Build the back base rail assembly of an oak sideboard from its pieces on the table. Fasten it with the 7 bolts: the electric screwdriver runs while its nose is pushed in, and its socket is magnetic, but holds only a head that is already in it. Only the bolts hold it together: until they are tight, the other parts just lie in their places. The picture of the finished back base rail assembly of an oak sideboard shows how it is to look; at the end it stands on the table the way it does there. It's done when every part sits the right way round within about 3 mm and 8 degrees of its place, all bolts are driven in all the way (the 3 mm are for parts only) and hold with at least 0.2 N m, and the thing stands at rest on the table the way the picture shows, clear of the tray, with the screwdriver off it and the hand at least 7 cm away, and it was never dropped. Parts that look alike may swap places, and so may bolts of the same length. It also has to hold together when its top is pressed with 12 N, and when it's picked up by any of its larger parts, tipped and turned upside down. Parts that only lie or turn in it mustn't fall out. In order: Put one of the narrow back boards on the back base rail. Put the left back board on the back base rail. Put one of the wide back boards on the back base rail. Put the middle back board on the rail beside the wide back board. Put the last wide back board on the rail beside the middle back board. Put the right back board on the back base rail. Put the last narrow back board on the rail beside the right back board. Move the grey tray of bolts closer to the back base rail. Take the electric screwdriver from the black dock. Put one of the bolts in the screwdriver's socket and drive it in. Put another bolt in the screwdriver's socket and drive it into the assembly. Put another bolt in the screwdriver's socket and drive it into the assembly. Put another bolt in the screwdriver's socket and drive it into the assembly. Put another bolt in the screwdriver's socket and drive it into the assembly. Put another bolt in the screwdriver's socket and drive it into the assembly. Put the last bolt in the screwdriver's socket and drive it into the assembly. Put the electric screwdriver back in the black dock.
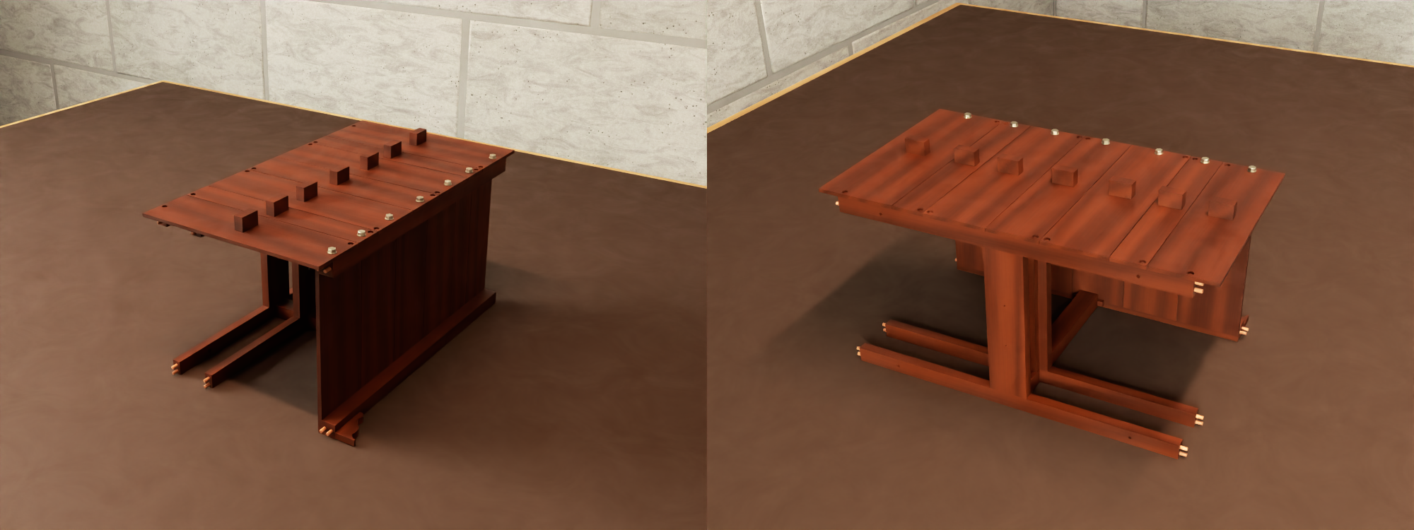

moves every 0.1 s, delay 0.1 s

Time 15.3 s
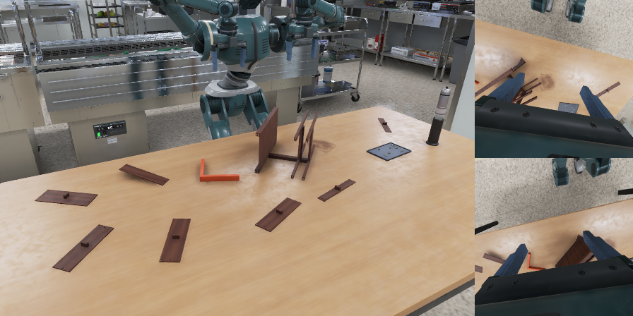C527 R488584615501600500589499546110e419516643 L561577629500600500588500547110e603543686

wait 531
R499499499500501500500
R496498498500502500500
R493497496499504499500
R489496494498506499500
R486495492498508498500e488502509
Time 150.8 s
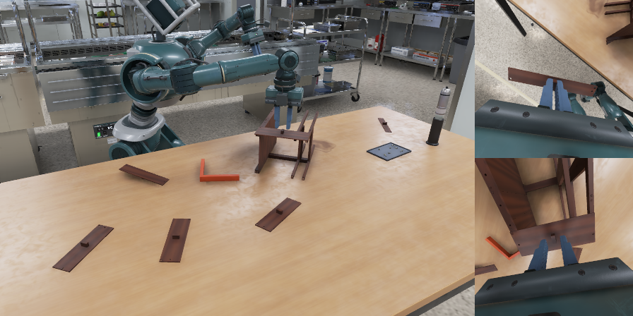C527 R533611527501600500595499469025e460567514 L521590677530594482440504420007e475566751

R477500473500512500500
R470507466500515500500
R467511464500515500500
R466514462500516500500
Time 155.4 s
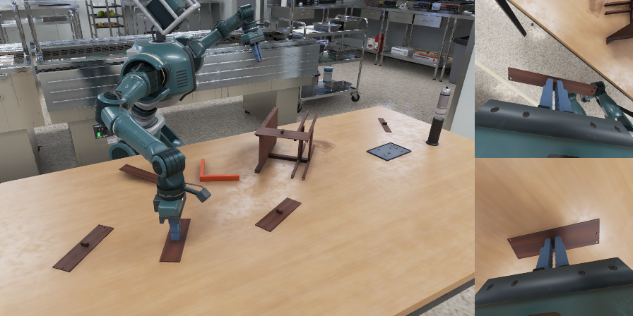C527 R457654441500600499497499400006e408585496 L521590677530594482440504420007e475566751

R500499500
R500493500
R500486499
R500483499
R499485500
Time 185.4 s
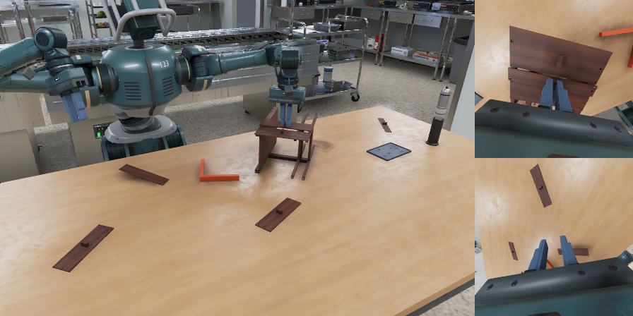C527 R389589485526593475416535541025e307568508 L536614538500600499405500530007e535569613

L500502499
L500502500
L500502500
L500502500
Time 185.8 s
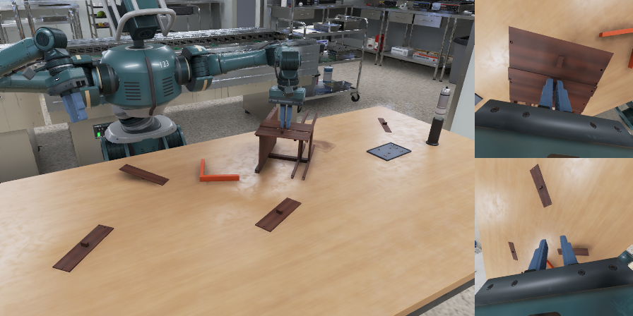C527 R389589485526593475416535541025e307568508 L536615538500600499405500530007e535570613

L500503500
L500503500
L500504501
hold
L500505501
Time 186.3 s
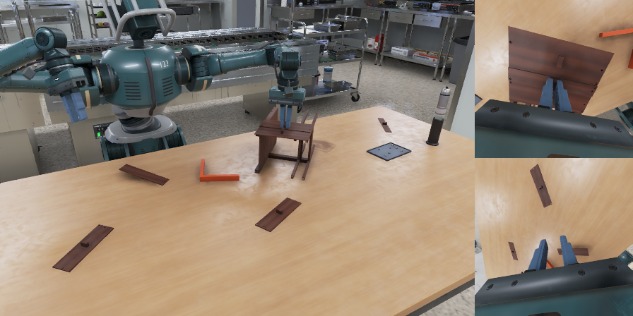C527 R389589485526593475416535541025e307568508 L536615538500600499405500530007e535570613

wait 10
L500502501
L500498501
hold
L500499500
L500501500
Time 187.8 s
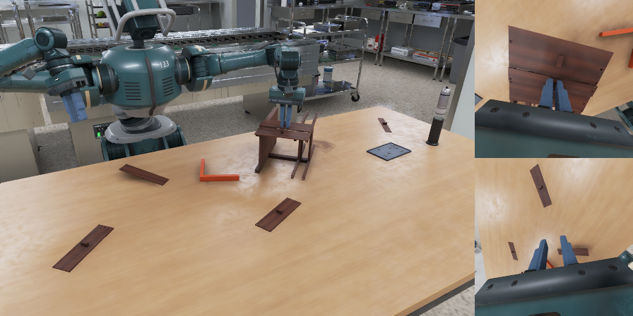C527 R389590485526593475416535541025e307568508 L536615538500600499405500530007e535570613

L501503500
L501503500
L500503500
L500503500
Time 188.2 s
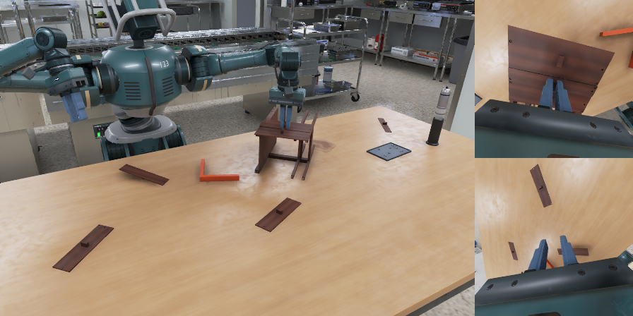C527 R389589485526593475416535541025e307568508 L536616538500600499405500530007e535570613

L500503500
L500503500501500500500
hold
hold
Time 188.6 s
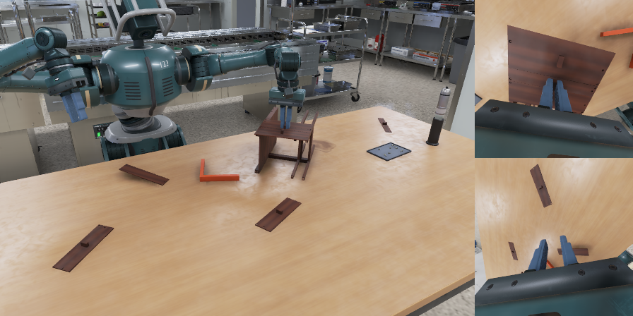C527 R389589485526593475416535541025e307568508 L536616538500600500405500530007e535570613

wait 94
L500502500
L500501500
L500501500500500500519
hold
hold
hold
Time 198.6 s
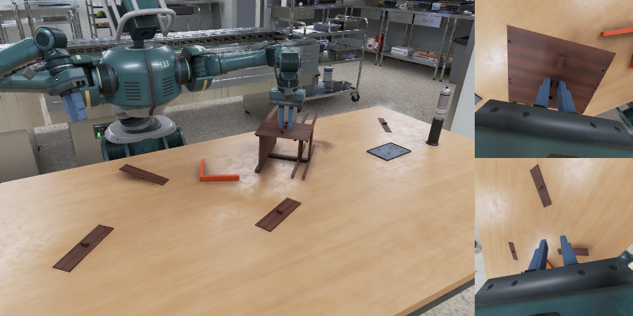C527 R389589485526593475416535541025e307568508 L536616538500600500405500530021e535570613

hold
hold
R500499501500499500534 L500497500
R501496503500497501500 L500490500
R503496506499493504500 L498483500
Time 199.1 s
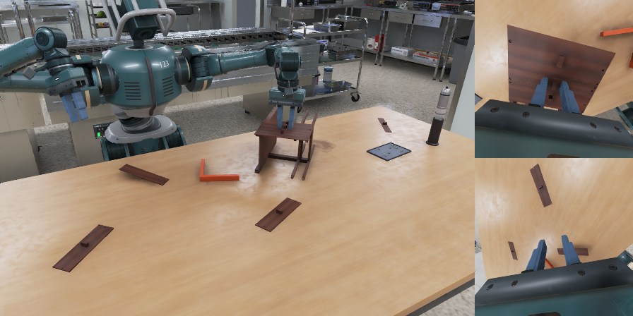C527 R389589485526593476415534540035e307568508 L536615538500600500405500530026e535570613

R506505512499486508500 L495480501499500500500
R509517519499479511500 L489479503496500499500
R511528525500473512500 L478476507492500499500
R512533527500470513500 L468473511489500498500
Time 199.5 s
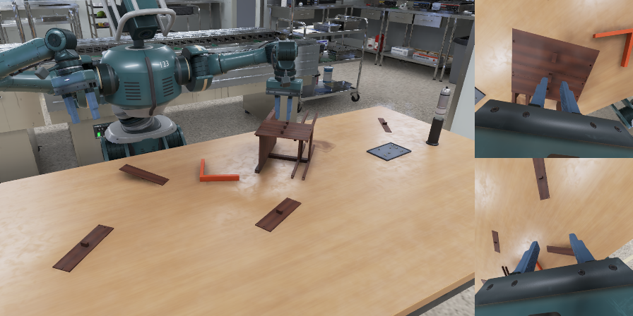C527 R392593491520596480405524518059e310566505 L533607539501600496405502530026e535568614

R513535528501469513500 L462473513487500498500
R513537528502468513500e522498486 L460475514486500498500
R512538528503468512500 L460477513486500498500
R512538528504468511500 L464480512488500499500e498497518
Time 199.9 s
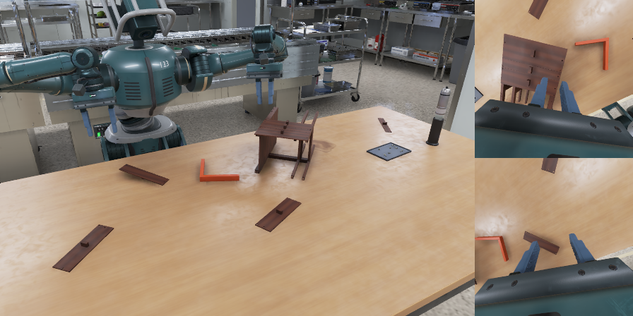C527 R397608503508599488404505473059e318566500 L517595545505597477405511529026e534568624

R513538527505468510500 L473486508491500499500
R514539528506467510500 L482491505494500500500
R513541527507468509500 L492496502
R512542527507468508500
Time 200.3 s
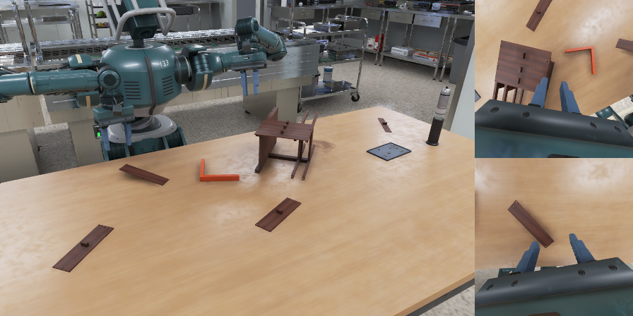C527 R403625514496600497427495432059e331568493 L507590548506593465405516527026e534567630

R511541524507471506500
R509538520507476505500
R505531512505484503500
R502521505503492501500
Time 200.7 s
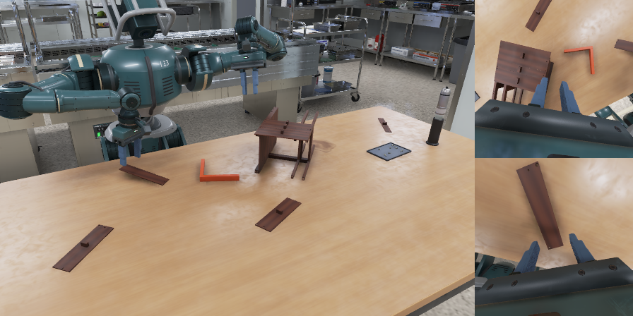C527 R407642524487599504459498409059e347576488 L506590548506594465405516527026e534567630

R501510502
hold
hold
hold
hold
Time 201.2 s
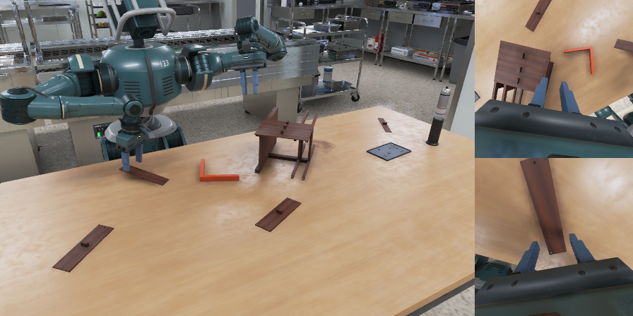C527 R407645524487599505463500407059e349580487 L506590548506594465405516527026e534567630

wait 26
R500496500
R500488499
R500483499e499487501
R500484500
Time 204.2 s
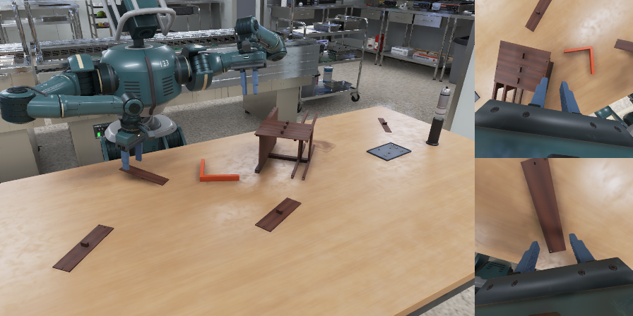C527 R407643524487599505463500407059e349579487 L506590548506594465405516527026e534567630

R499493500
R499505500
R500514500
R500517500
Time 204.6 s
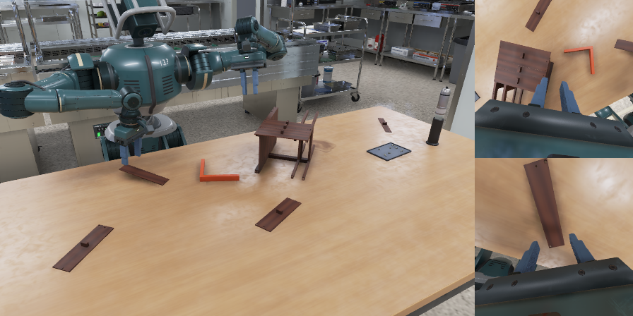C527 R407640524487599505463500407059e348576487 L506590548506594465405516527026e534566630

R500513500
R500506500
hold
hold
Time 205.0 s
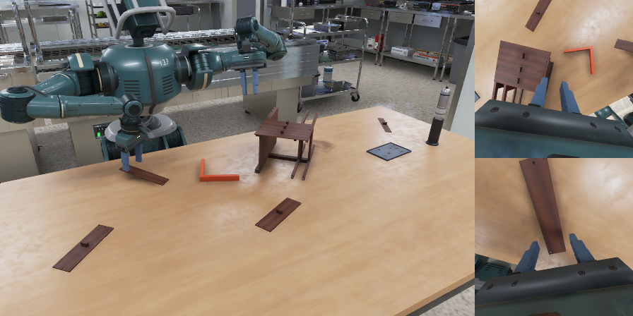C527 R407645524487599505463500407059e349579487 L506590548506594465405516527026e534566630

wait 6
R500503500
R500509500499500499500
R500514501
R500515501
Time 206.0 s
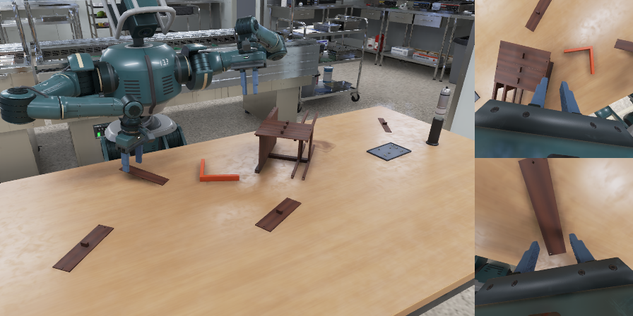C527 R407647524487599504463499407059e349580487 L506590548506594465405516527026e534566630

R500512500
R500507500
R500502500
hold
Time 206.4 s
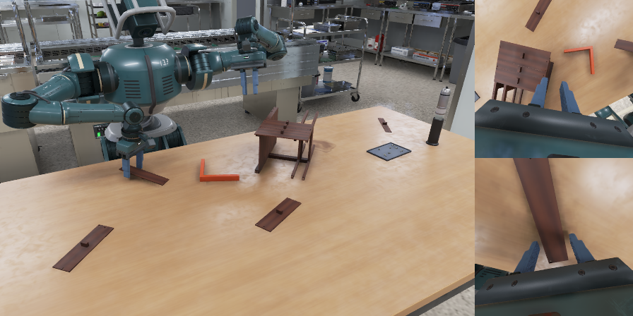C527 R407652524487599504463499407059e349583487 L506590548506594465405516527026e534566630

R500500500500500500460
R500500500500500500460
R500500500500500500460
R500500500500500500460
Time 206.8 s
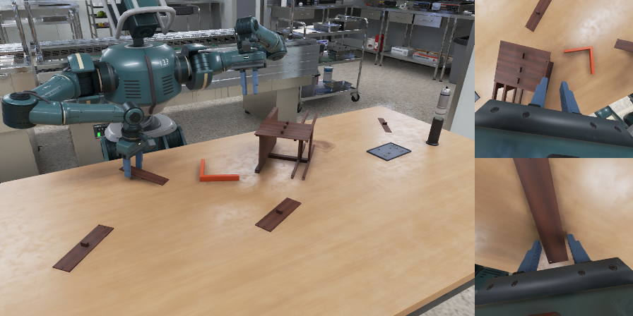C527 R407652524487599504463499407047e349583487 L506590548506594465405516527026e534566630

R500500500500500500490
R500500500500500500490
R500497500500500500490
R500491500
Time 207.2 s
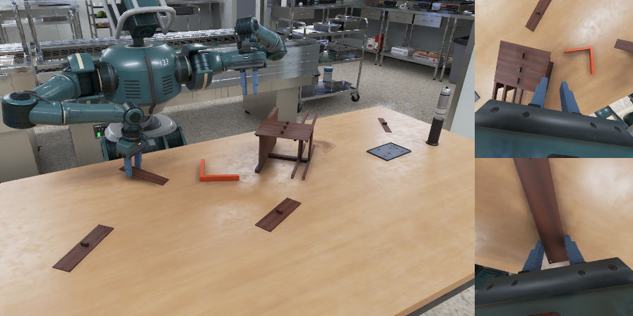C527 R407652524487599504463499407040e349583487 L506590548506594465405516527026e534566630

R500485500
R500484500
R500486500
R500492500
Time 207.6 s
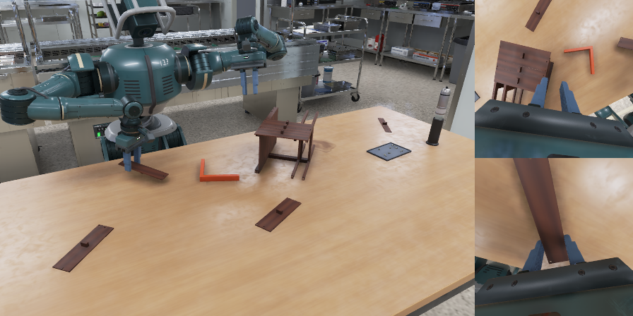C527 R407646525488599504463499407040e349580487 L506590548506594465405516527026e534566630

hold
hold
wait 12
R501498500500499499500 L499498500
R503489499501498497500 L496492497499499503500
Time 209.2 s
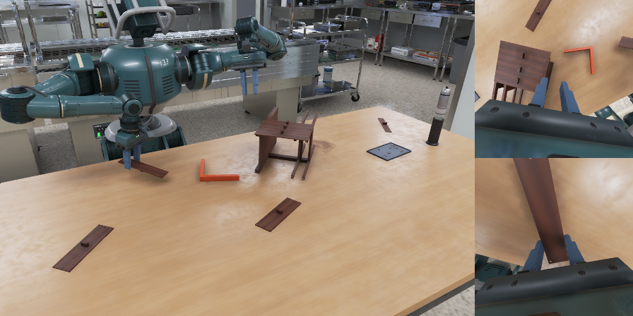C527 R407645524487599504463499407040e348579487 L506590548506594465405516527026e534566630

R508479496503496493500 L492486493498498509500
R518470492507493484500 L484484485496496518500
R527464489510489476500 L477485478495493526500
R531463488511487472500 L472487475496492530500
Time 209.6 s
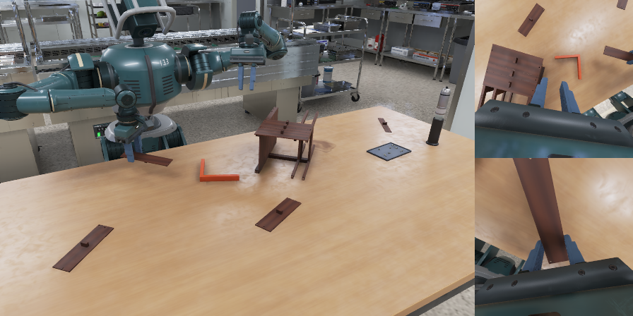C527 R413635522503599511471511405040e343577488 L502584543490592461402499522026e534565628

R533463488510486470500e471506509 L470489474497492532500
R533463487508487468500 L470491474497492534500e502505493
R533462486506488467500e480513507 L472491474498493534500
R532462486505488466500 L472489474499494534500
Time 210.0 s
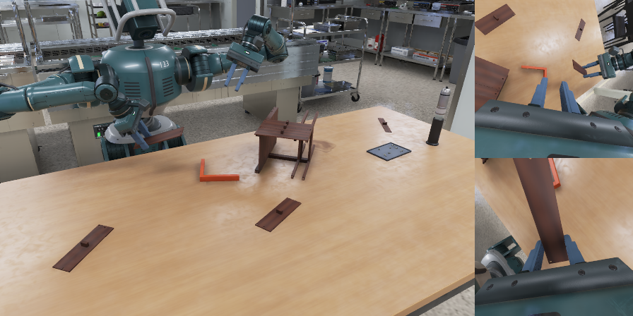C527 R427619517542586528500531405040e331579492 L489579532454576454412454512026e534567624

R531465486504489467500 L472492474501495534500e503510489
R532462485503491466500 L472490474501496534500
R530463486502492466500 L472491475502497534500
R530462486501493465500 L471491473503498535500
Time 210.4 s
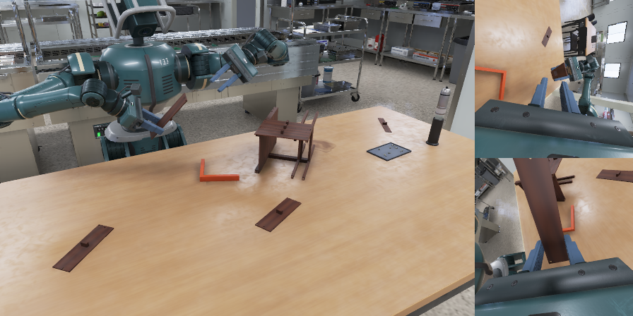C527 R440603511572556541530528409040e327586493 L478575521427547451443418506026e535570619

R528461486501495465500 L472489473503499534500
R526462487500497466500 L471489474503500532500
R524466487500498469500 L472491476503501527500
R518475490500499476500 L477495481502501518500
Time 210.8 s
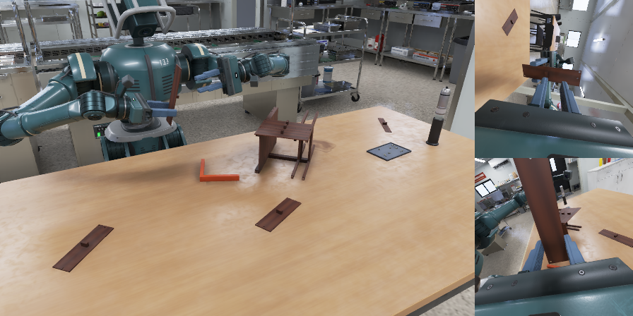C527 R451587505587516546545510411040e332599493 L466570510413510452488401501026e536578609

R512483494500500484500 L484497488500501509500
R506491498 L491498495
R503497500500500498500 L497500499
hold
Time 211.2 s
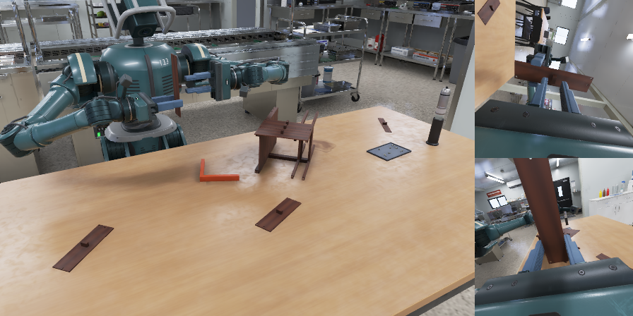C527 R456580502588499547547501412040e338607493 L460569505412500453500400500026e534583601

hold
R500501501500500500500
hold
R500500500
hold
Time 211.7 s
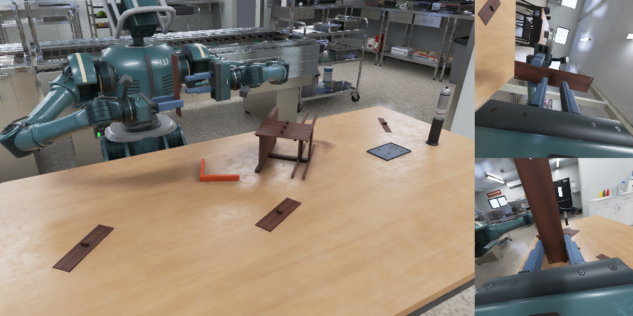C527 R456581503588499547547501412040e339608493 L460569505412500453500400500026e534584601

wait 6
L497500499
L491500496
L487500493
L488500493
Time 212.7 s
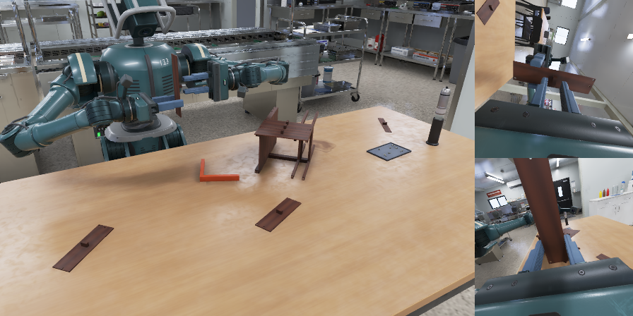C527 R456581503588499547547501412040e339608493 L458569504412500453500400500026e534583599

L491500495500500501500
hold
hold
hold
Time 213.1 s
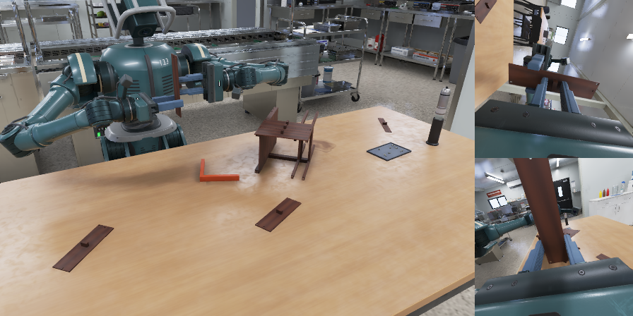C527 R456581503588499547547501412040e339608493 L455569502412499453501400500026e533584596

L500500500500500500474
hold
hold
hold
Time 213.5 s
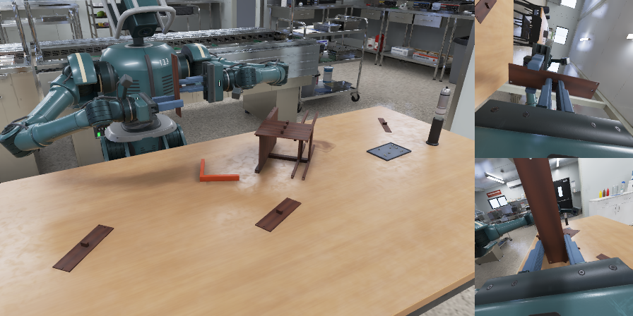C527 R456581503588499547547501412040e339608493 L455569502412499453501400500008e533584596

hold
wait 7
R500500500500500500519
hold
hold
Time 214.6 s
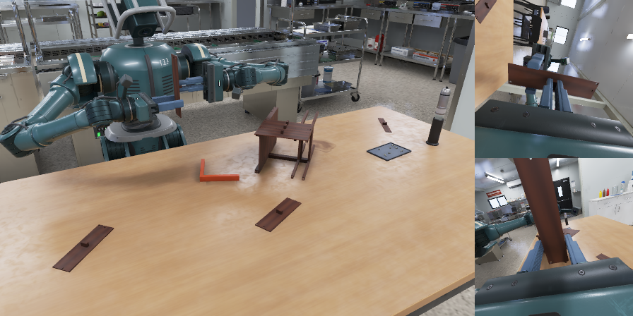C527 R456581503588499547547501412048e339607493 L455570502412499453501400500007e533584596

hold
R499500500
R495500498
R488500494
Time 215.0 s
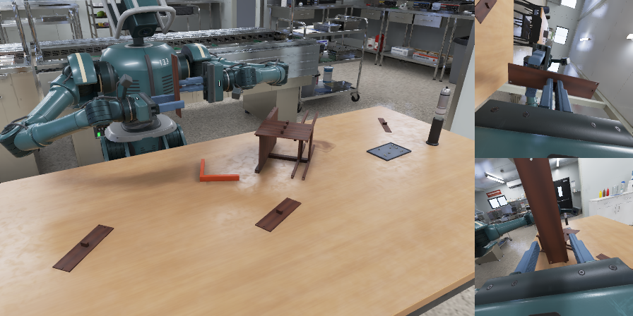C527 R456581503588499547547501412059e339607493 L455569502412499453501400500007e533584596

R481500490
R476500487
R477500488
R483500491
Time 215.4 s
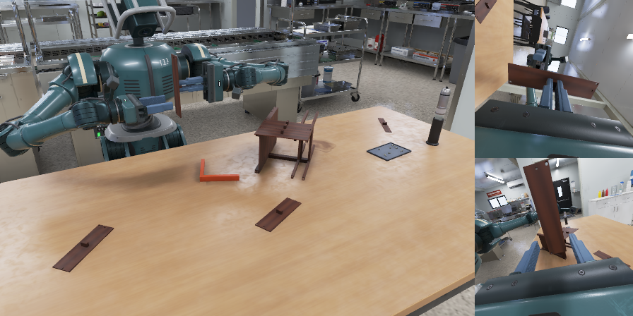C527 R447581498589499546546501411059e333608495 L455569502412499453501400500007e533584596

R490500495
R496501498
hold
hold
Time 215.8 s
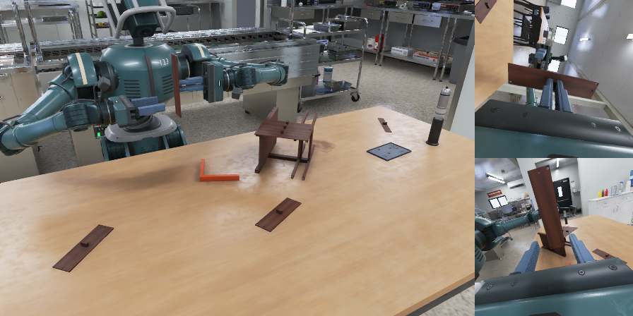C527 R444581496588499547547501412059e329608496 L455569502412499453501400500007e533584596

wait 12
L501499501500500499500
L504495503500500497500
R499499500 L510493507500500494500
R496494499498500502500 L522499514500500487500e504478520
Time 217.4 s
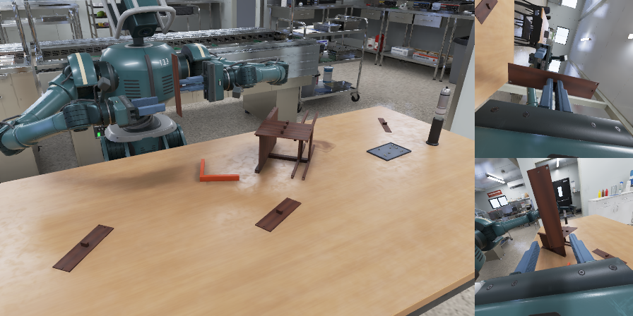C527 R444581496588499547547501412059e330608496 L455569503412501453499400500007e533582597

R491491498495501506500 L534508520500501480500
R482494497490502513500e483469499 L542515526501502475500
R473500496486503520500 L544520528501503474500
R465505494483504524500 L546523529501504473500
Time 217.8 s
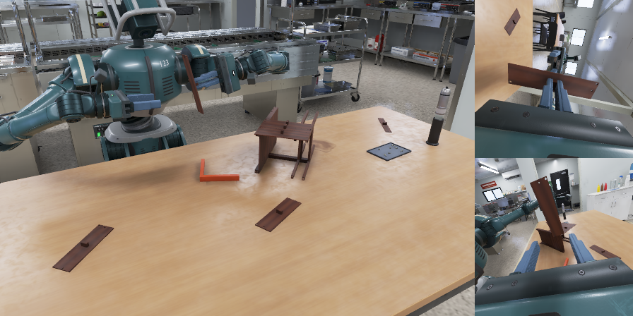C527 R440578496589510545546499411059e326601496 L468571511414523454474404500007e535574607

R463510493482505526500 L546525529502506473500
R461511492481505527500 L547525529503507473500
R459512492480505527500 L548525530503507474500
R459512491481504526500 L547524529503508475500
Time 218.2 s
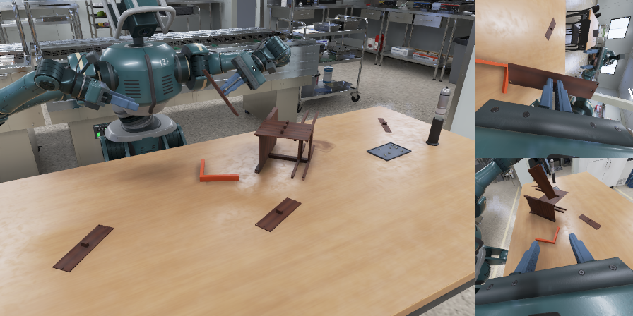C527 R424582493580552531541491409059e317587498 L487581523427555461439421501007e535571617

R459512491481504526500 L547523528504508475500
R458511491480505526500 L548523529505509474500
R458510491480505526500 L547523530505510475500
R460509491481504524500 L547523530506511475500
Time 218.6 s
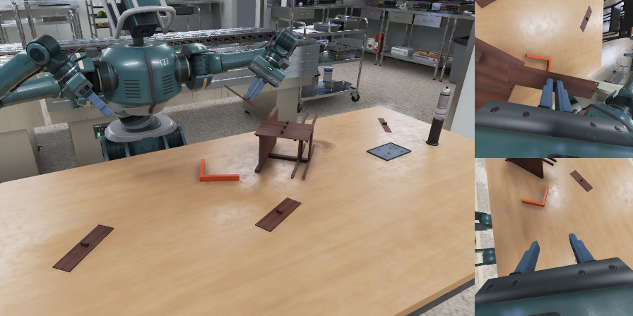C527 R407586489555583506540480411059e313579500 L507591536447580472416447506007e535570623

R464507492484504522500 L548524529507511476500e499499510
R472505494487503517500 L548524529508512476500
R482503496492502511500 L546524529508512478500
R491502498496501506500 L543526527508511479500
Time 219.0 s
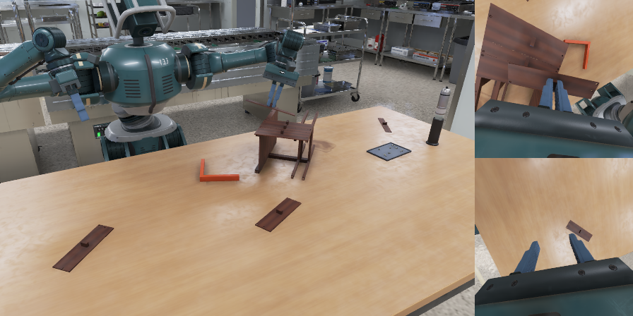C527 R392589485528594482542471414059e312576502 L526601548475596486404477517007e535571628

L537526523508509482500
L524523515506506488500
L512518507503504494500
L504511502
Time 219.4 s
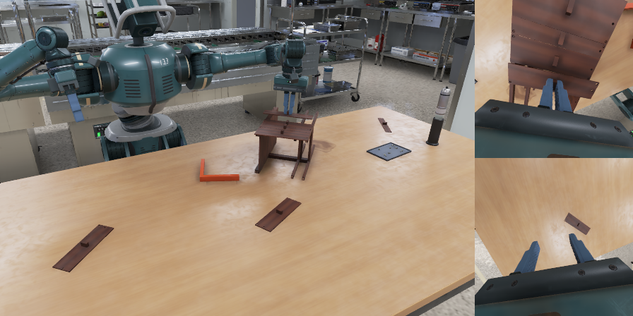C527 R389590485523595478543470415059e312575502 L541611558498600498404498528007e535574632

hold
hold
hold
hold
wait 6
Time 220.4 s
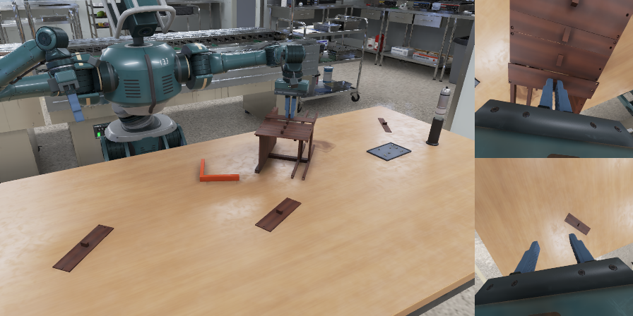C527 R390590485523595478543470415059e312575502 L542614559500600499404500529007e535574632

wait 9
L501501501501500500500
L501502501
L501502500
L500502500
L500502500
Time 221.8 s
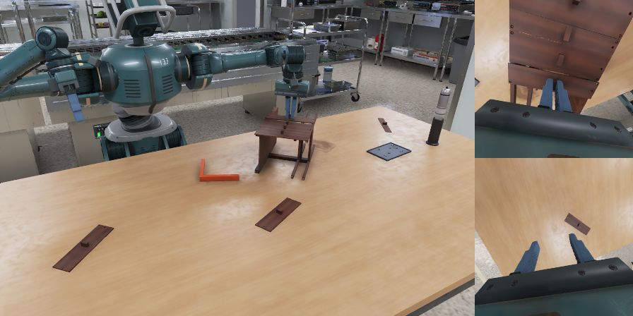C527 R390590485523595478543470415059e312575502 L543614559500600500404500529007e535574632

L500503500
L500503500
L500503500
L500502500
